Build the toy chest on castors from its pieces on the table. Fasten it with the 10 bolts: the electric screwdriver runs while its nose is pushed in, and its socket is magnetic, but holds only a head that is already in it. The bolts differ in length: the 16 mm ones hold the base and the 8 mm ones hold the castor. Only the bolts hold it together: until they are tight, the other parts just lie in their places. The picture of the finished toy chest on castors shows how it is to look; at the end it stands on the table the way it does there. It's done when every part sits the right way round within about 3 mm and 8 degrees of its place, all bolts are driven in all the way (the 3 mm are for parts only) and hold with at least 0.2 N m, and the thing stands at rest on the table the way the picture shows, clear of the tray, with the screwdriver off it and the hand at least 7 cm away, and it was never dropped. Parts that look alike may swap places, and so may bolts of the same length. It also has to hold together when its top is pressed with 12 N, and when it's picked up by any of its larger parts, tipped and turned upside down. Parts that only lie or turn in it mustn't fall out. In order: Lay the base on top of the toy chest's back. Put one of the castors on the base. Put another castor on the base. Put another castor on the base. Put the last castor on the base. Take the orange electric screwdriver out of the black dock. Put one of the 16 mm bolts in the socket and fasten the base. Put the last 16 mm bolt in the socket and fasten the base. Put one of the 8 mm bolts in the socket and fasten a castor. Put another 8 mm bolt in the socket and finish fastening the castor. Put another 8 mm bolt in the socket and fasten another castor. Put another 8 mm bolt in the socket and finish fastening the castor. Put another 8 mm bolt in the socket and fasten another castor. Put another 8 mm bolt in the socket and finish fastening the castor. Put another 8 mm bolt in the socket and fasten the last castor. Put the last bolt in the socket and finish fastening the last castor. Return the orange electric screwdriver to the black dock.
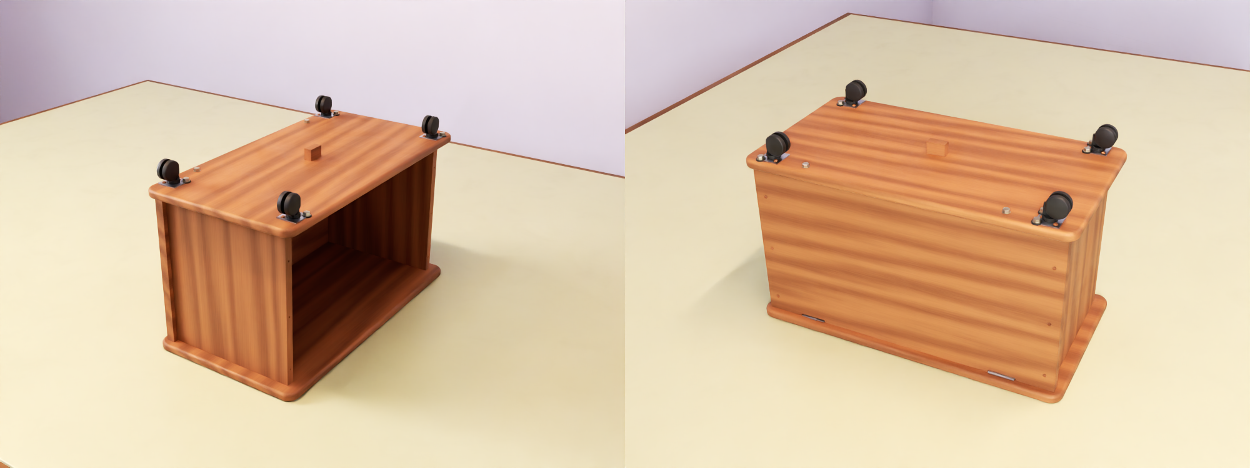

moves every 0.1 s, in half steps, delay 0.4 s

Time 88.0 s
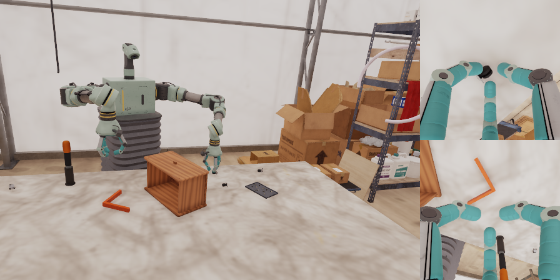C518 R406612519500600501403500476028t500478633i519511633m481511633e351563563 L515671628500600500404500526025t500520646i518490647m482490647e516586694

hold
hold
hold
hold
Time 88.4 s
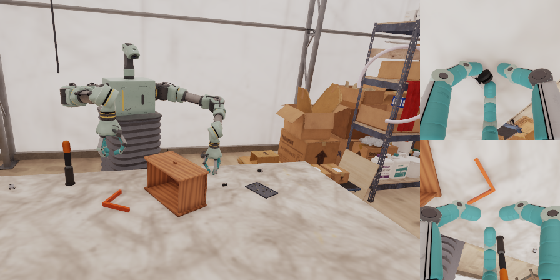C518 R406612519500600501403500476028t500478633i519511633m481511633e351563563 L515674628500600500404500526025t500520646i518490647m482490647e516588694

Lt500499500i498501500m501500500
Lt500498499i496502498m504502498
Lt500497499i494503498m505503498
Lt500497499i495503498m505503498
hold
Lt500498499i498501499m503501499
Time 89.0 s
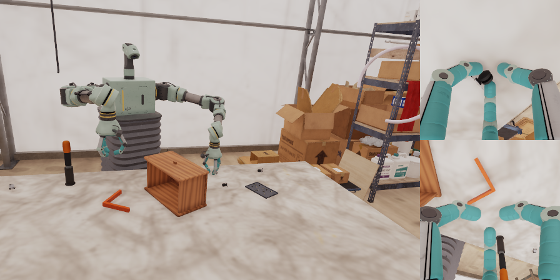C518 R406612519500600501403500476028t500478633i519511633m481511633e351563563 L515674628500600499404500526024t500520646i517490647m482490647e516588694

Li498501499
Lm502501499
Lt500499500
hold
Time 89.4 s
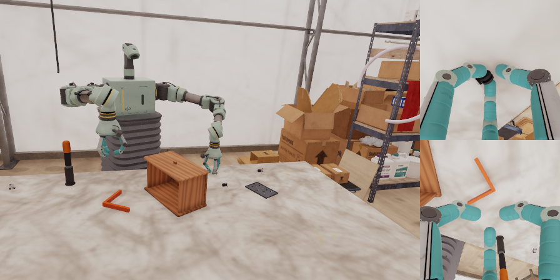C518 R406612519500600501403500476028t500478633i519511633m481511633e351563563 L515674628500600499404500526015t500517645i513493645m487493645e516588694

hold
hold
hold
hold
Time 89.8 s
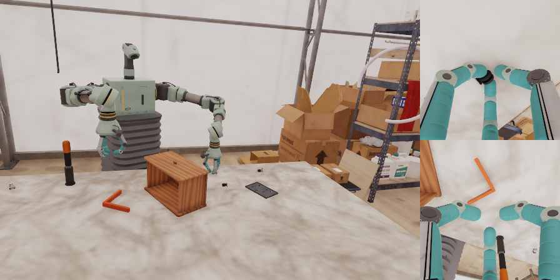C518 R406612519500600501403500476028t500478633i519511633m481511633e351563563 L515674628500600499404500526014t500516644i513494645m487493645e516588694

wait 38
Li498500500m502500500
hold
hold
Lt500499500i497501499m503501499
hold
hold
hold
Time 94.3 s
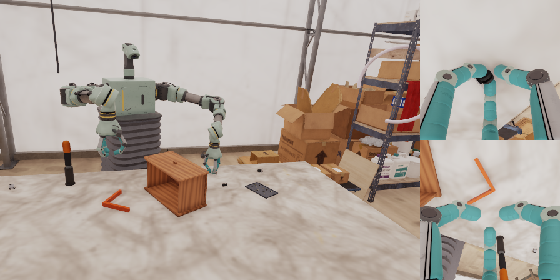C518 R406612519500600501403500476028t500478633i519511633m481511633e351563563 L515674628500600499404500526014t500515645i513494645m487493645e516588694

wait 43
Li498500499m502500499
Li497500499m503501499
hold
hold
hold
hold
hold
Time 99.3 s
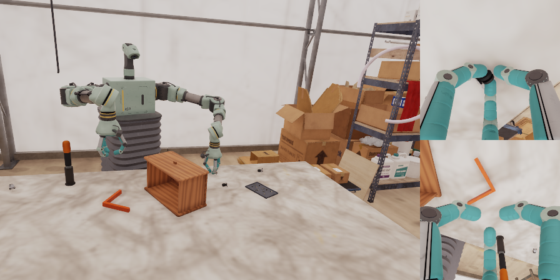C518 R406612519500600501403500476028t500478633i519511633m481511633e351563563 L515674628500600499404500526013t500514645i513494645m487494645e516588694

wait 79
L499496503
L499492503
L499486503
L499476503498498501500
L499468503494492502500
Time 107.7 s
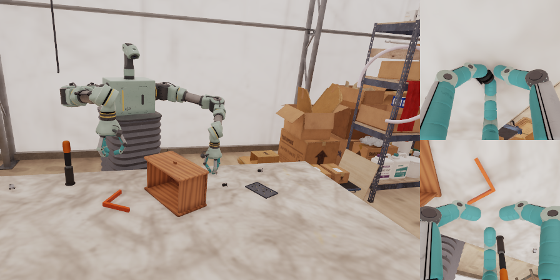C518 R406612519500600501403500476028t500478633i519511633m481511633e351563563 L515674628500600499404500526012t500514645i512494645m487494645e516588694

L499466503486480508500
L500470504476466514500
L500478506466450523500
L501484508458440530500
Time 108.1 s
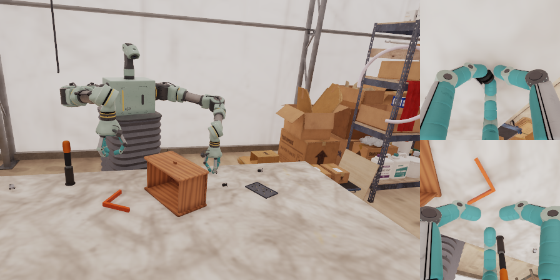C518 R406612519500600501403500476028t500478633i519511633m481511633e351563563 L515672628499600499403500526012t500514645i512494645m487494645e516587694

L501488508455432538500
L503490507456430545500
L502492506459432552500i497501499
L502492506459434556500
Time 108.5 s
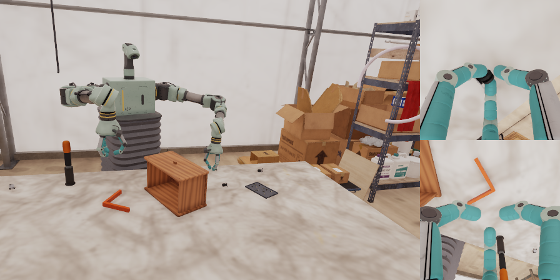C518 R406612518500600501403500476028t500478633i519511633m481511633e351563563 L515668628493599486401495509012t500514645i512494645m487494645e517587702

L502494506461436562500
L503494507462438566500
L502494506466442568500
L502494506467446572500
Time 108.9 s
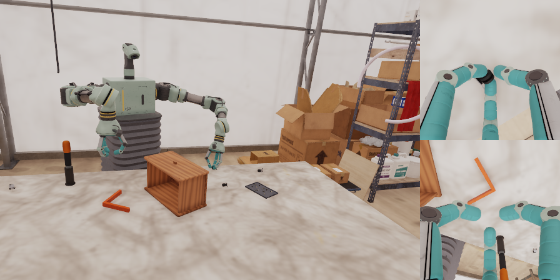C518 R406612519500600501403500476028t500478633i519511633m481511633e351563563 L515667628481590460407471478012t500514645i512494645m487494645e517593717

L502496506470452573500
L502498504473458574500
L502502504476466566500
L499506503481474553500
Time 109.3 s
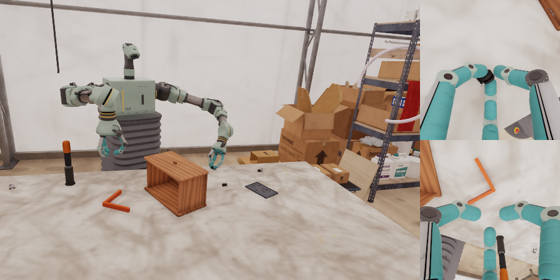C518 R406612519500600501403500476028t500478633i519511633m481511633e351563563 L515666628470571437433437461012t500514645i512494645m487494645e515599729

L499510503487484536500
L499510503
hold
hold
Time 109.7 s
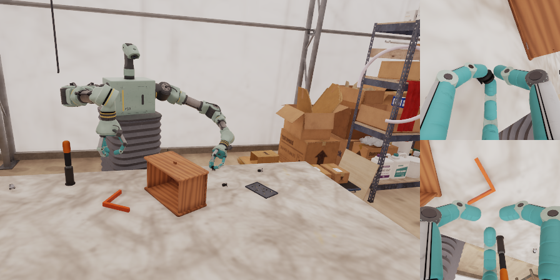C518 R406612519500600501403500476028t500478633i519511633m481511633e351563563 L515665628463549421470413460012t500514645i512494645m487494645e511608734

hold
hold
hold
hold
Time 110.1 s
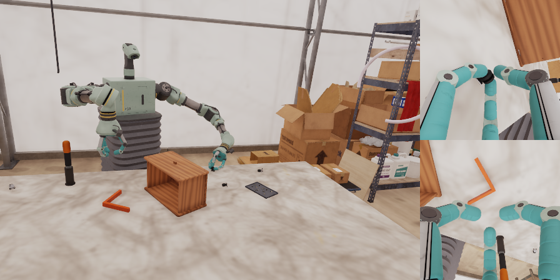C518 R406612519500600501403500476028t500478633i519511633m481511633e352563563 L515667628462541417482409463012t500514645i512494645m487494645e509613735

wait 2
L496500500
L496504500
L496508500
L496510500
L496510502
L498508501
L500506504
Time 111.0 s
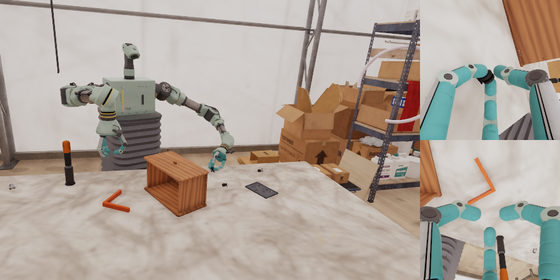C518 R406612519500600501403500476028t500478633i519511633m481511633e352563563 L515668628462541417482409463012t500514645i512494645m487494645e509613734

L500502506498500501500
L501498508
L502498510
L502498510
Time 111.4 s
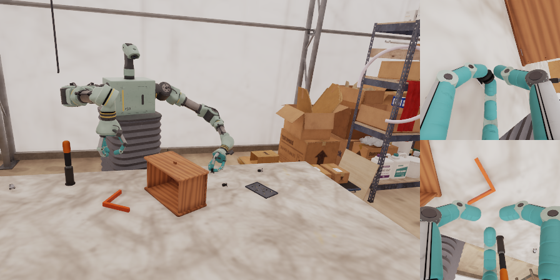C518 R406612519500600501403500476028t500478633i519511633m481511633e352563563 L515670628462541417482409463012t500514645i512494645m487494645e508615734

L502500510
L502500510
L502500510
L502500510
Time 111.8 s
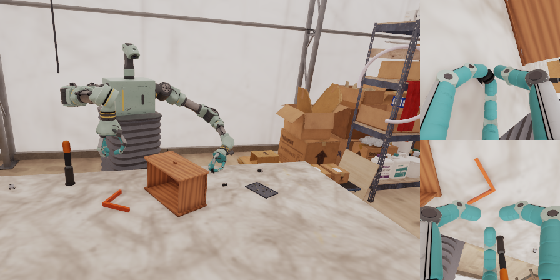C518 R406612519500600501403500476028t500478633i519511633m481511633e352563563 L516670629462540417483408464012t500514645i512495645m488494645e508615734

L502502510
L501502508
L501502508
L501502508
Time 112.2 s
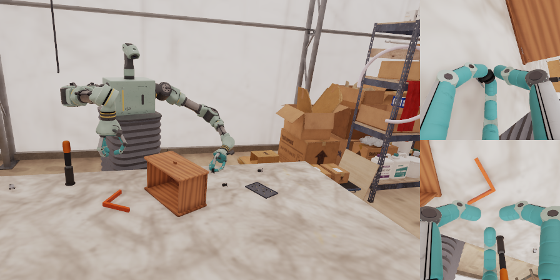C518 R406612519500600501403500476028t500478633i519511633m481511633e352563563 L516670630462540417483408464012t500514645i512495645m488494645e508615735

L501502508
L500504506
L500504506
L500504504
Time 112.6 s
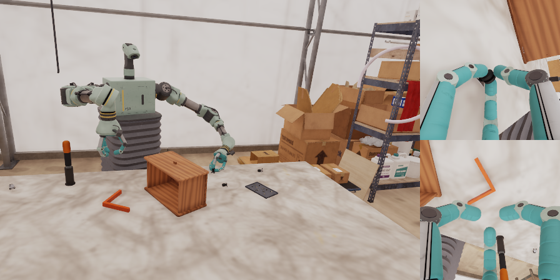C518 R406612519500600501403500476028t500478633i519511633m481511633e352563563 L517671632462540417483408464012t500514645i512495645m488494645e508615735

L500502504
hold
L497500503
hold
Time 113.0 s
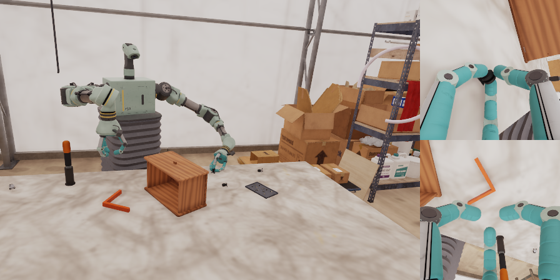C518 R406612519500600501403500476028t500478633i519511633m481511633e352563563 L517672632462540417483408464012t500514645i512495645m488494645e507616736

hold
hold
hold
Le480536500
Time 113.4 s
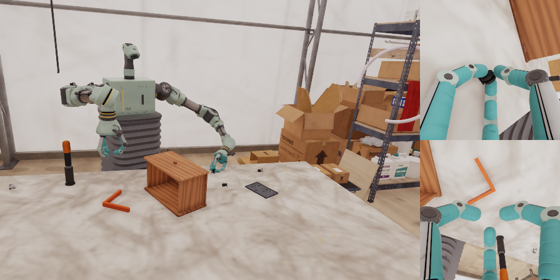C518 R406612519500600501403500476028t500478633i519511633m481511633e352563563 L517673633462540417483408464012t500514645i512495645m488494645e507616735

hold
hold
hold
hold
Lt500501500i498499499m502499499
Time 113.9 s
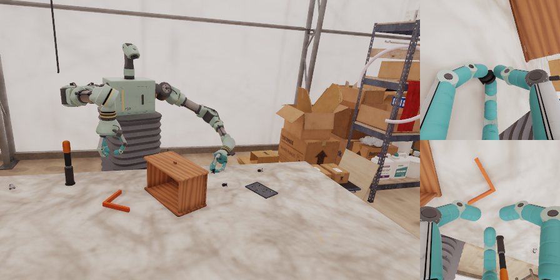C518 R406612519500600501403500476028t500478633i519511633m481511633e352563563 L517673633461540417483408464012t500514645i512495645m488494645e507616736

Lt500503501i502497500m498497500
Lt500506502i505495502m495495502
Lt500506502i506495502m494495502
Li506495502m494495502
Lt500501500
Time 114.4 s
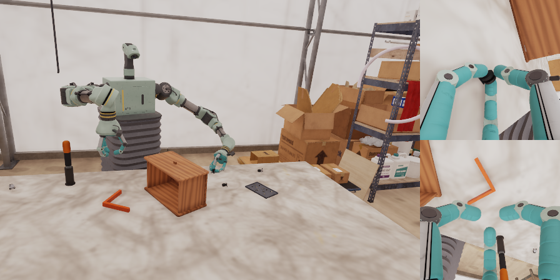C518 R406612519500600501403500476028t500478633i519511633m481511633e352563563 L517673633462540417483408464012t500515645i512495645m487494645e505620736

Lt500507500i511492501m489491501
L499500503i512491501m489490501
L499500503i512490501m488490501
Lm490490501
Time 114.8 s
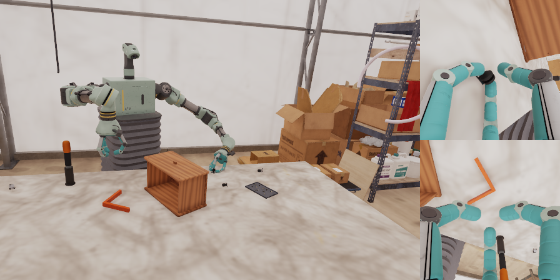C518 R406612519500600501403500476028t500478633i519511633m481511633e352563563 L517672633462540417483408464023t500521647i517492646m483492646e505620736

Li506492500
Lt500502500i506492500m492491501
L499502507t500503500i507491500m492490501
L501498513m492490502
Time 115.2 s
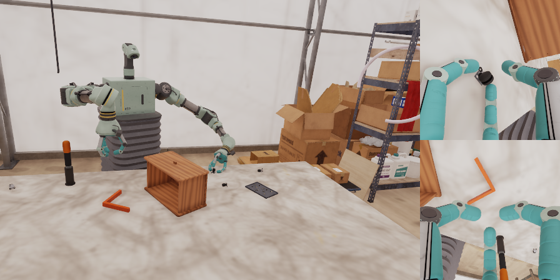C518 R406612519500600501403500476028t500478633i519511633m481511633e352563563 L518672633462540417483408464039t500527647i525488646m476488646e505620736

L505490517i505491502m493490502
L507478521m496491501
L507464521502502499500i501494501
L502450516504502494500t500499500i502496500m498495500
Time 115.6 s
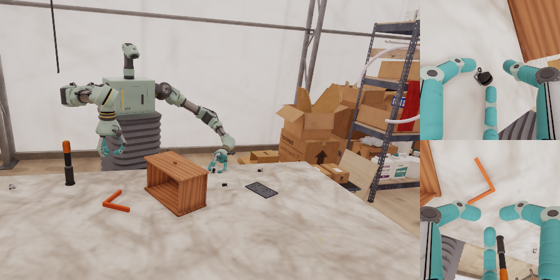C518 R406612519500600501403500476028t500478633i519511633m481511633e352563563 L518671633462540417483408464047t500530647i529485646m472486646e505620736

L499446507508506484500i497504500m503504500
L496452500517512467500i497506500m504506500
L493466494525522451500t500499500i499504499m501504499
L492478492532530437500t500494499i495505498m505505498
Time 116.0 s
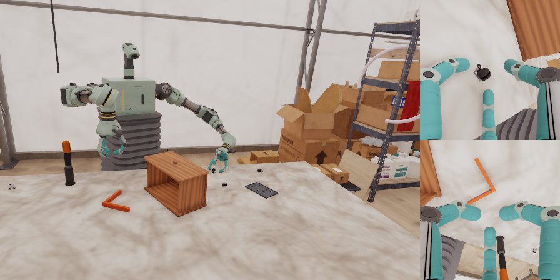C518 R406612519500600501403500476028t500478633i519511633m481511633e352563563 L519668636462541417482409463057t500531647i532478647m467477647e505617739

L492488490538538430500t500493499i495503498
L494492490542544428500i495503499m505503499
L494492490544548429500t500496499i497502499
L495494487548552432500t500497499i497502499m503502499
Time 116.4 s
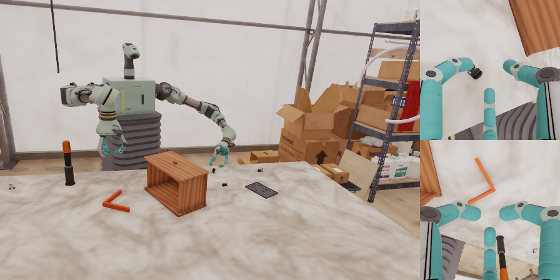C518 R406612519500600501403500476028t500478633i519511633m481511633e352563563 L518663636464554424465416458051t500529647i530482647m469482647e509609741

L495496487551556435500i497502500m503502500
L496496484553560441500t500498500
L496496486554560447500
L496494486554560453500t500498500i498501500m502501500
